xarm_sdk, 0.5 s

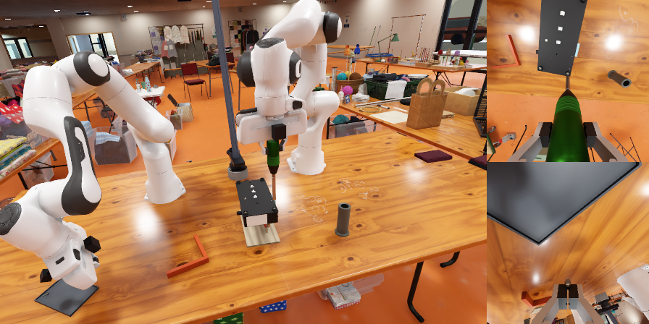R 501 -544 79, -34 29 -89, -91 -32 25, 2. L 512 15 348, 0 0 -100, -9 100 0, 35. Camera 1190 -217 651, -88 19 -43, 24 97 -7
right.set_servo_cartesian([501.4, -543.8, 78.8, 164.3, 21.8, -76.8])
right.set_gripper_position(17)
left.set_servo_cartesian([511.8, 15.0, 347.9, -180.0, 0.0, -174.8])
left.set_gripper_position(376)

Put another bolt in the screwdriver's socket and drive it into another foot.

right.set_servo_cartesian([482.1, -468.7, 96.1, 144.0, 16.8, -114.9])
right.set_gripper_position(0)
left.set_servo_cartesian([511.7, 15.1, 348.8, -179.9, 0.0, -174.7])
left.set_gripper_position(270)
